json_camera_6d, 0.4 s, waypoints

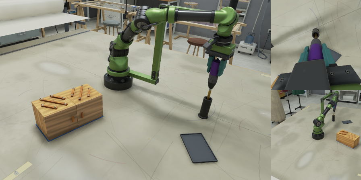R 332 -81 853, 2 81 58, 72 39 -57, 37. Camera 1348, 6 -86 -51
{"arm": {"position": [0.332, -0.081, 0.853], "rotation": [0.689, -0.431, 0.583, 0.725, 0.388, -0.570], "gripper": 0.037}}

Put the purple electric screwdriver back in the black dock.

{"arm": {"position": [0.332, -0.074, 0.857], "rotation": [0.688, -0.429, 0.585, 0.725, 0.385, -0.571], "gripper": 0.027}}
